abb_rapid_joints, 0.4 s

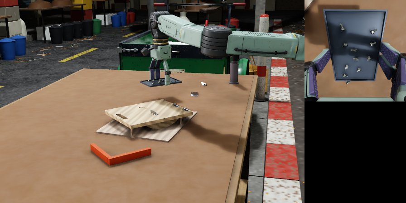R joints -26 94 84 76 87 97 -93, 821 -125 81, 0 0 -100, 68 -73 0, 96. Torso joints 594. Base. Camera 386 1511 483, 27 -92 -28, -96 -27 -2
MoveAbsJ [-26.0,94.4,84.2,75.7,87.1,96.7,-93.0], vmax, fine, tool0;
g_MoveTo 95.8;
Set_torso [593.9];
Set_base [0.0,0.0,0.0];

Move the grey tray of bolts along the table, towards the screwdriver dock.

MoveAbsJ [-26.1,91.9,86.3,76.3,89.0,94.1,-93.2], vmax, fine, tool0;
g_MoveTo 83.6;
